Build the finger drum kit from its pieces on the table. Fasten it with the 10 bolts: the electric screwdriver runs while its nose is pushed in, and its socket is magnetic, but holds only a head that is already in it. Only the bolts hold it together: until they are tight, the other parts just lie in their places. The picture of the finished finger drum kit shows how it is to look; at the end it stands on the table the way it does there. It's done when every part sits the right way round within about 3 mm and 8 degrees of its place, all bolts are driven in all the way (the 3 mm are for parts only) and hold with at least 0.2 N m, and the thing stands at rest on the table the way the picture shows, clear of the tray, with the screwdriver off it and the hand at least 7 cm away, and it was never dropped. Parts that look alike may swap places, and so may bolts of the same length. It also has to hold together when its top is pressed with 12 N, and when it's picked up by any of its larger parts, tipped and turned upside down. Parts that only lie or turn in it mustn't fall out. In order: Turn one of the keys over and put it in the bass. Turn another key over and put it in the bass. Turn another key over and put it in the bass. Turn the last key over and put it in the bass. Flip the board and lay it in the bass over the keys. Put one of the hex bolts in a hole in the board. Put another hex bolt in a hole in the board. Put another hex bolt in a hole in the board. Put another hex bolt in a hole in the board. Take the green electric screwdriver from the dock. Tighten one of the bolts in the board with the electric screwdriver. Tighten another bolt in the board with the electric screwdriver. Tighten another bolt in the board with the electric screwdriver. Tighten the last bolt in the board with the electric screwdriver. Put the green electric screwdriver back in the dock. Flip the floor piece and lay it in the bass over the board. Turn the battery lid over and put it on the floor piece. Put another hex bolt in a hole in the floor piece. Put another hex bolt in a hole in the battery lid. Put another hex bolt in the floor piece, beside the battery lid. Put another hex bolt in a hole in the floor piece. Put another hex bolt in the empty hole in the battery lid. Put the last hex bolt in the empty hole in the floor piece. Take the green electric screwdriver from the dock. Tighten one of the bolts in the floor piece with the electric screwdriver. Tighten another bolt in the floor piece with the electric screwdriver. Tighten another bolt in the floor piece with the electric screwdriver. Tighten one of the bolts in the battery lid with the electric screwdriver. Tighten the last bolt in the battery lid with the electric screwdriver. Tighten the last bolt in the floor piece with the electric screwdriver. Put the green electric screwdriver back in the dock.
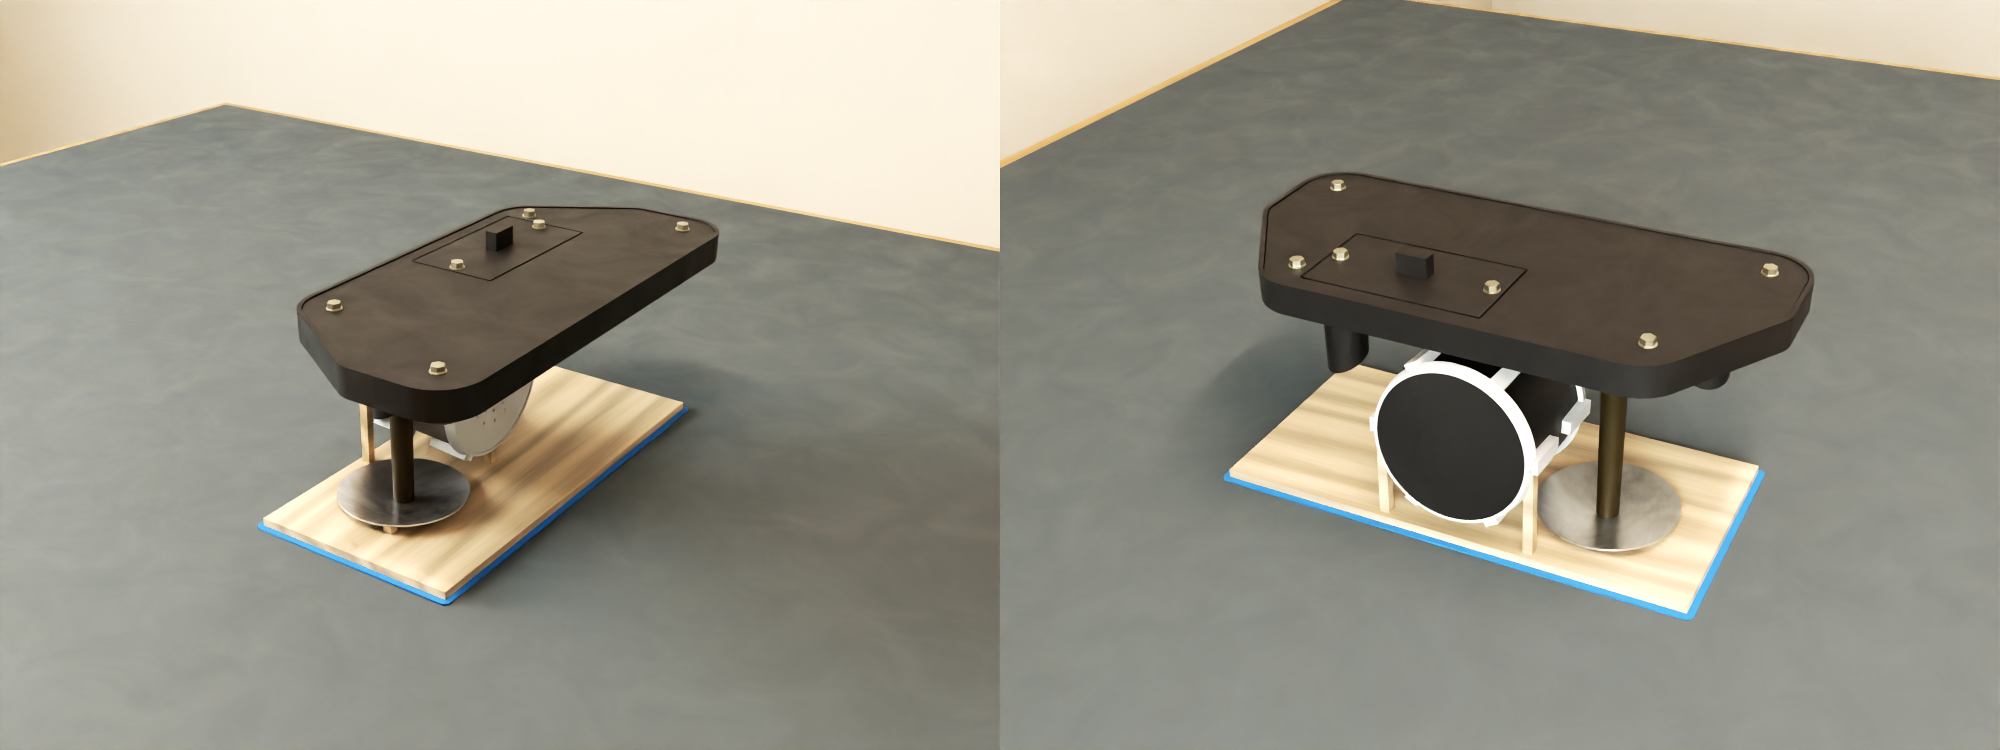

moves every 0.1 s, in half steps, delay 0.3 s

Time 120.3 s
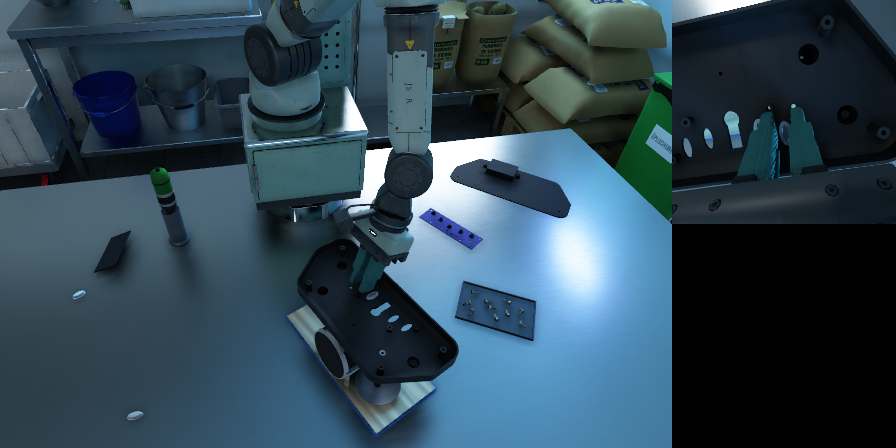C544 R515662375473594479441501581016e519532418

R507500502513500484500
R507500502513500484500
R508498504513500484500
R510498505513500484500
R504500502510500487500
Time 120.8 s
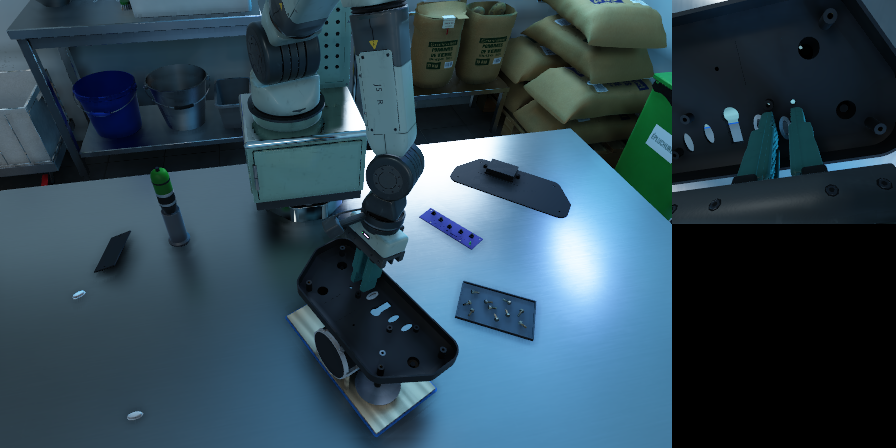C544 R516662375486598489442500581016e505530411

R503500500508500488500
hold
R500500500503500497500
hold
R500500500500500500484
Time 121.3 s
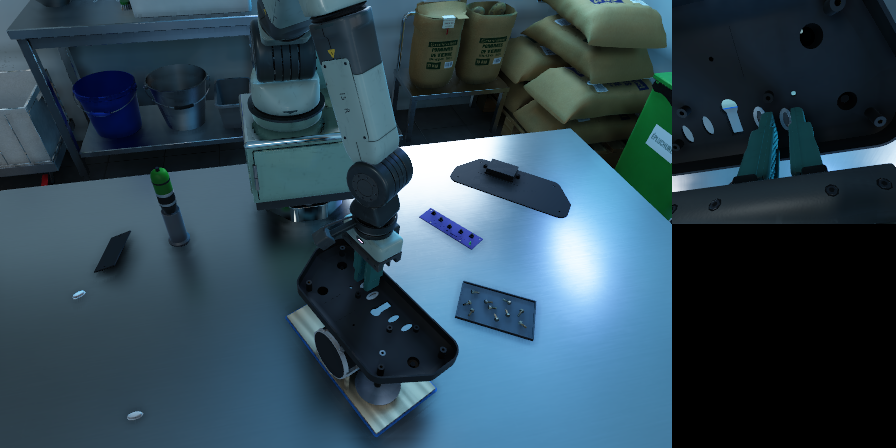C544 R518661376499600499441500581016e492531405

hold
hold
hold
hold
R500506500
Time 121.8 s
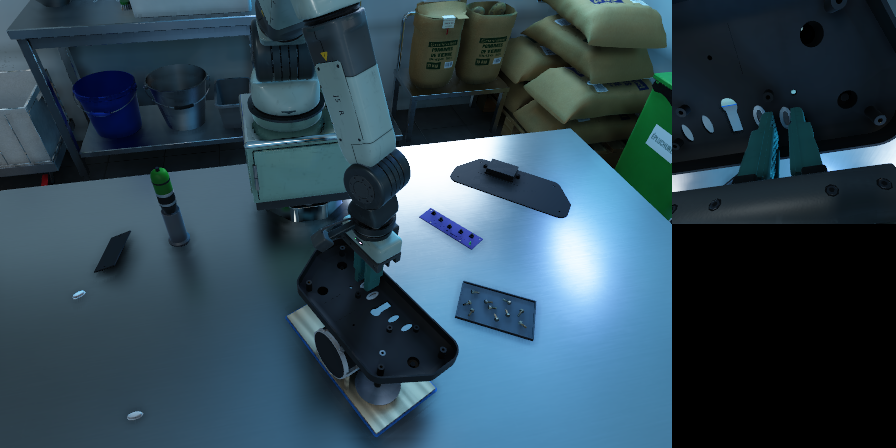C544 R518661376500600500441500581009e490531405

R499512498
R499514498
R500512500
R501510502
R500512503
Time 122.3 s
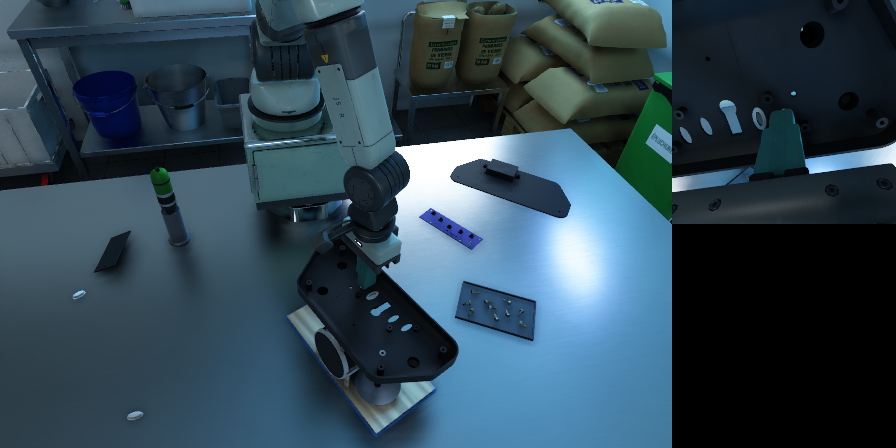C544 R518663376500600500441500581000e491532404

R500514503
R500516503
R500518503
hold
hold
